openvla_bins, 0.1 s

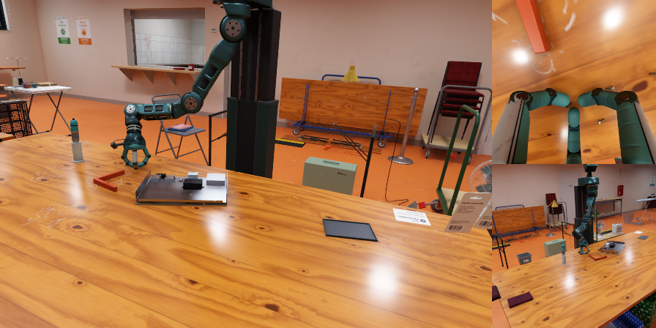R -485 17 1356, -5 94 34, -28 -34 90, 16, tips 0 -16 137, 14 8 137, -14 8 137. Base. Camera 494, 5 -94 -34

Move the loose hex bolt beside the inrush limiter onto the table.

128 121 126 128 128 128 27 128 128 127 128 128 128 128 128 128 128 128 128
